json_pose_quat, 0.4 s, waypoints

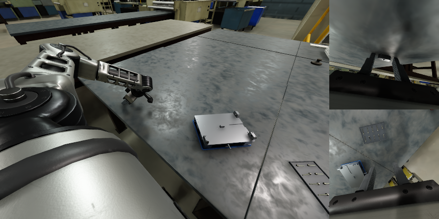R 429 -223 292, 0 0 -100, -67 -75 0, 44. L 309 572 16, -25 66 -71, -93 -36 0, 45. Base. Head 44 45. Camera 98 56 454, 50 49 -71, 70 -72 0
{"right": {"position": [0.429, -0.223, 0.292], "rotation": [0.001, -0.935, 0.356, 0.000], "gripper": 0.044}, "left": {"position": [0.309, 0.572, 0.016], "rotation": [0.218, -0.761, 0.523, 0.316], "gripper": 0.045}, "base": [0.000, 0.000, 0.000], "head": [0.772, 0.790]}

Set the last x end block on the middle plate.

{"left": {"position": [0.309, 0.572, 0.015], "rotation": [0.218, -0.761, 0.524, 0.315], "gripper": 0.000}}
